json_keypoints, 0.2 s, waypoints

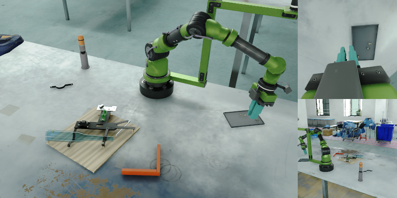R 114 463 81, 11 -15 -98, -78 -63 1, 12. Camera 1054 430 787, -73 -33 -60, -41 91 0
{"arm": {"points": [101.2, 480.6, 198.7, 127.1, 473.1, 80.7, 101.9, 452.8, 80.9]}}

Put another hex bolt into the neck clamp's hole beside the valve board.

{"arm": {"points": [59.6, 491.4, 181.7, 85.7, 484.6, 63.7, 60.8, 463.5, 63.9]}}
